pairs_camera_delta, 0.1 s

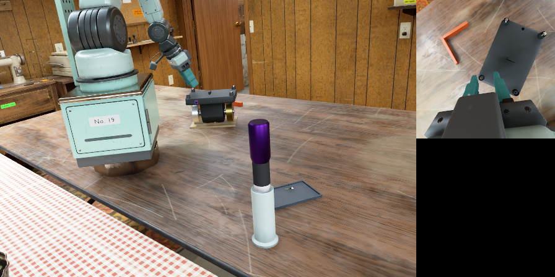R -61 -211 1318, 48 74 47, 41 28 -87, 36. Camera 408, -10 -93 -35

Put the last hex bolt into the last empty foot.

position x=+35 y=-2 z=-25 rotation rx=+0.1 ry=+1.9 rz=+1.0
